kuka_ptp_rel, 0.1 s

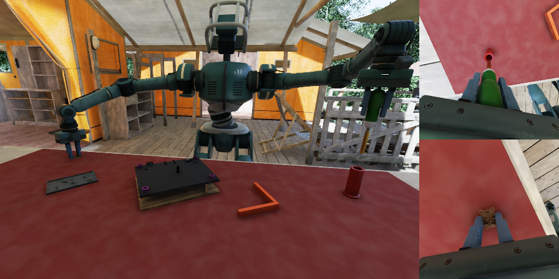R joints 60 78 -83 48 101 -69 79, 355 -695 12, 1 0 -100, -94 35 -1, 25. L joints 99 58 -78 67 86 -110 -16, 506 460 285, -1 0 -100, -42 -91 0, 34. Torso joints 345. Base. Camera 1134 43 370, -95 -11 -30, -12 99 2

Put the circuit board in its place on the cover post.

R: GRIP(20.1)
L: GRIP(0.0)
